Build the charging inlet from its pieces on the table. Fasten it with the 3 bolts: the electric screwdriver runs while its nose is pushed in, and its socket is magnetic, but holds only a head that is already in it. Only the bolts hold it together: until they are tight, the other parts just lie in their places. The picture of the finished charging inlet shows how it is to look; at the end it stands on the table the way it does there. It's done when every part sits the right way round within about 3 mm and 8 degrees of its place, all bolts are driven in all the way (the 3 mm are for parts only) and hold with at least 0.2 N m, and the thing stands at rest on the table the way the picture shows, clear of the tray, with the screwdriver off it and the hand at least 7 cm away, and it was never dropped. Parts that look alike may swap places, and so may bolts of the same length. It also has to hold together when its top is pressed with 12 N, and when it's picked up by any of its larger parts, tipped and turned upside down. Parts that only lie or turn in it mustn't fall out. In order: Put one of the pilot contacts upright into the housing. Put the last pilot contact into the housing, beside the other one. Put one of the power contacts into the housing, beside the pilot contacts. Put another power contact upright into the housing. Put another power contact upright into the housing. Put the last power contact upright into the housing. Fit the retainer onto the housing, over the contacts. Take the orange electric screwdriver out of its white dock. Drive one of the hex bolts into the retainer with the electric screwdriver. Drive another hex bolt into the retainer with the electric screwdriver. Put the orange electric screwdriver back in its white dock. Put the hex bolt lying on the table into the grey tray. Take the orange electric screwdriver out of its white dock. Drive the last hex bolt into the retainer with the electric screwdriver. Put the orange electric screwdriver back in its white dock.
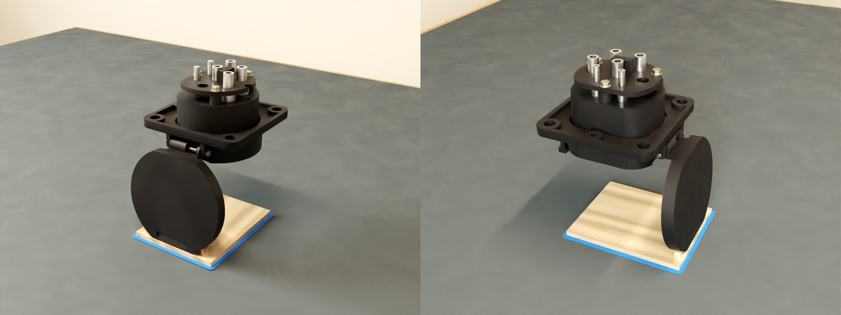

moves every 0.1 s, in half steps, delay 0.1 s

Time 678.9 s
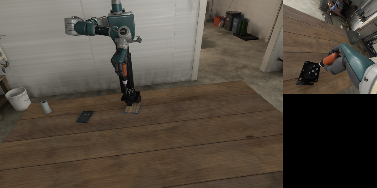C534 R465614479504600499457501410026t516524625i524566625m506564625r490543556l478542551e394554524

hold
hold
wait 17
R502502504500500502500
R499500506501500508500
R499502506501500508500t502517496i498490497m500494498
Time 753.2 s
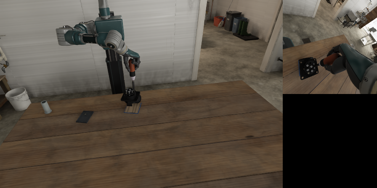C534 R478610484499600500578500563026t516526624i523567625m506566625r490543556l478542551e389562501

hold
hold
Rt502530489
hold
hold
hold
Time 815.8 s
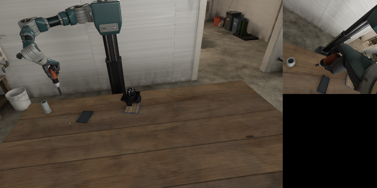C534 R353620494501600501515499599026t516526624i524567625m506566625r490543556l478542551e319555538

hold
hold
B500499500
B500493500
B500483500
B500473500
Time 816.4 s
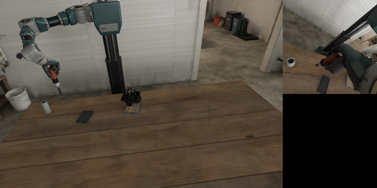C534 R352620493501600501515499599026t516526624i524567625m506566625r490543556l478542551e316555538

B500466500
B500461500
B499458500
B499457501
Rt502530489 B500460501
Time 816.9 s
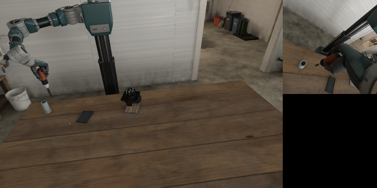C534 R332620491501600501515499599026t516526624i524566625m506566625r490543556l478542551e296555535

B500465500
B500472500
B500480500
R506496505 B500490500
hold
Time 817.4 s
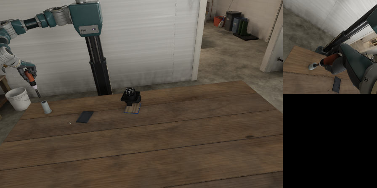C534 R316620489501600501515499599026t515526624i524566625m506566625r490543556l478542551e282555533

hold
hold
hold
hold
hold
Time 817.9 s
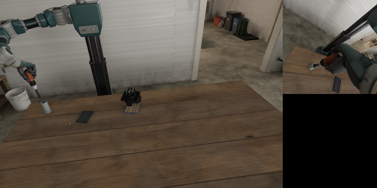C534 R317620489501600501515499599026t515526624i524566625m506566625r490543556l478542551e283555534

hold
hold
hold
hold
hold
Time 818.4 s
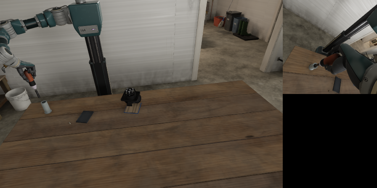C534 R317620489501600501515499599026t515526624i524566625m506566625r490543556l478542551e282555534

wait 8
Ri497483494
hold
hold
R502498504
R503504506
R507514509
R511528513498500500500
R515540514
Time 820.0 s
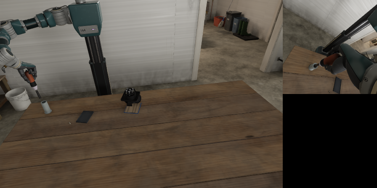C534 R318624491501600501515499599026t515526624i524566625m506566625r490543556l478542551e282556534

R511548513
R509552509498500500500
R506554505m500486494
R504554502
R502554502
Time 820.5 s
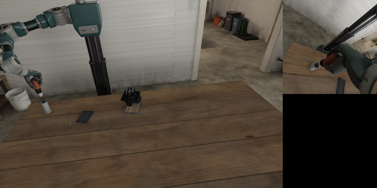C534 R319638492501600500515500599026t515526624i524566625m506566625r490543556l478542551e284561533

R502550502
R502540502e511512487
R502530502t503530489
R502520502
R502514502
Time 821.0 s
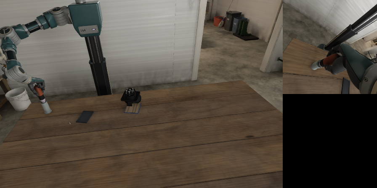C534 R319649492501600500515500599026t515526624i524566625m506566625r490543556l478542551e287565530

R502508502
R502504502
R502502502
Ri497484495
Rm500486495
hold
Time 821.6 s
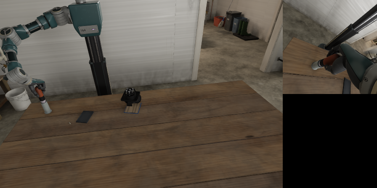C534 R319651492501600500515500599026t515526624i524566625m506566625r490543556l478542551e287565530

R502504502t503527491i497485496m500488496
R502502502t501513497i499493498m500494498
R502500502t500499500i501500500m499500500
R502494502t500499500i500501500m500501500
R502486504t500499500i500502500m500502500
R500472504t500499500i499502500m500502500
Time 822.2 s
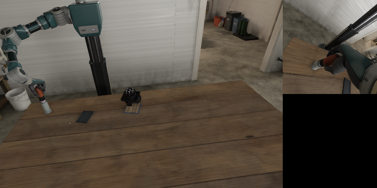C534 R319650492501600500515500599030t515523625i524568625m506568625r490543556l478542551e287565530

R500460504t500497500i500503500m500503500
R502448502t500491499i500510500m500509499r500498504l500498504
R502440502t500487500i500515501m500514500r500499504l500499503
R502436500t500488500i500514500m500513500r500498507l501498506
R502436502t500493500i500507500l500500503
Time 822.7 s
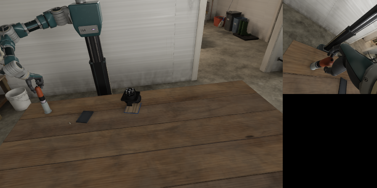C534 R319638492501600499515501599053t515513624i524581626m506580625r490541559l478541554e284560533

R504440502r500500504l500500503
R502448502r500500502l500500502e496478504
R502460502r500500502
R504472500l501499502
R504486502r500500502
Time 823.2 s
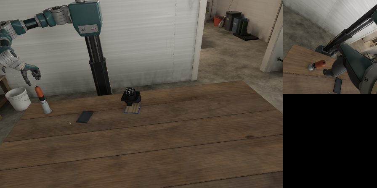C534 R319625492501600499515500599062t515508624i524585625m506585625r490540565l478540558e282556535

hold
R502498502
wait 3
Rt500497501i498504501m499492498
Rt500490501i496511501m499477487
Rt500484499i494517499m499462466
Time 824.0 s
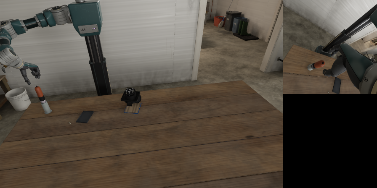C534 R319623492501600500515500599064t515504625i522591626m506575621r490540566l479539559e282556535

Rt501484498i494514498m500468459
Rt500489498i495509498m501484468
Rm501496485
Rm501498493
Rm500500495
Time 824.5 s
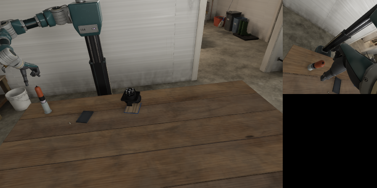C534 R319623492501600500515500599071t515488623i515604624m506543578r490540566l479539559e282556535

hold
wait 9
R502498502
R502494500500502502500
R504490500500504502500t500502501i500497501
R510486497500510500500t500508501i500492501
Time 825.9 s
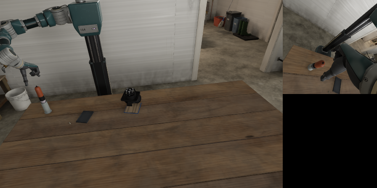C534 R319623491500600500516500599071t515488623i515603625m506544574r490540566l479539559e282555535

R515486493500516500500t500512501i500488501
R516490483498524500500t500514501i500490500
R513496473496530500500
R504506462492532497500i500494490
R497512453488532497500t500500497i500490484
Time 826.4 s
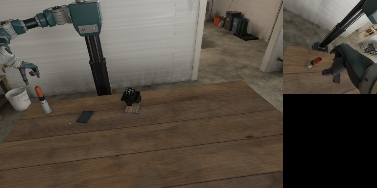C534 R322621485501600497538503593046t515504625i515588624m506544574r490540566l479539559e283556533

R489516451484532496500t501504493i501490483
R485518446484530496500t501510486i501490490
R481520446482530498500t500511484i501490497
R483518444482530498500t500510488i501489500
R485516444482530498500t501510494i502488500
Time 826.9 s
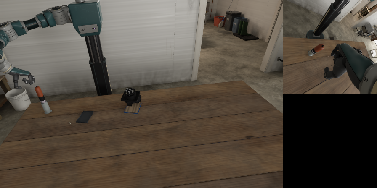C534 R318626470501599483562513577025t516516608i517570608m506544574r490540566l479539559e284558532

R485518444482530500500t502510498i501495500e509502489
R483518444482530502500t501510500i500495500
R484518442482530502500t501507500i500498500
R486520442483528504500t500507500
R485520444483528504500t500499499i501495498m500500499r500500499
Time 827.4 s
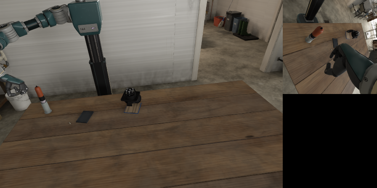C534 R313632453493595469580524554008t518530607i518562608m506544574r490540566l479539559e287560529

R489518445483528506500t500505496i502490495m500500497r500500497l500500498
R491518449485530507500t501511494i503486492m500500497
R498518460489530505500t501512494m500500497r500500497l501500497
R507518475494530503500t500498502i498509504m500500503r500500502l500500502
R517516492498532502500t499494504i497511506r500500502l500500502e503502494
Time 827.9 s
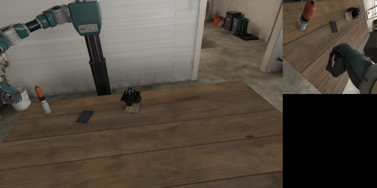C534 R310637440479591464591532528000t518538602i521552603m506543571r490540563l479539557e291563525

R527516507502534498500m500500503
R532516517507536495500t500497502r500500501
R538516524509536493500
R540516526509538493500
R537514528509538493500
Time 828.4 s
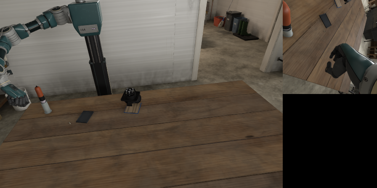C534 R318642444473594477596527499005t518532606i518561608m506544574r490540566l479539559e289563527

R535514528507536491500
R536516526507536491500
R538516526507536489500
R538516526505536488500e493498507
R535516528505536488500
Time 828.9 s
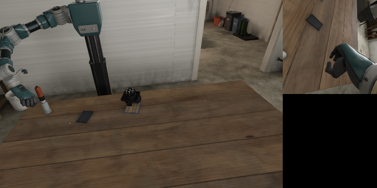C534 R328647451477597492593520468005t518532606i518561608m506544574r490540566l479539559e287563530

R535516528505534488500
R537516530505534488500
R535516530503536490500
R533516527503536490500
R534516525501536488500
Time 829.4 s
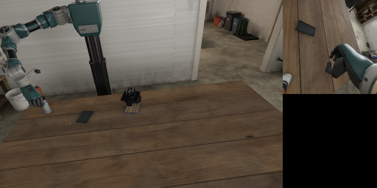C534 R337651458486599502579513440005t518532606i518561608m506544574r490540566l479539559e285563532

R537518528501536488500
R539518528501534488500
R539518528499534488500
R537518528499536488500
R538518526499536488500
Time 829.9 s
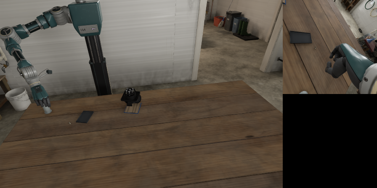C534 R347657465498600506558506418005t518532606i518561608m506544574r490540566l479539559e284567535

R536518524497536488500
R532518519497536490500
R525520513499536494500
R522520502498538496500e514536501
R518520498498540498500
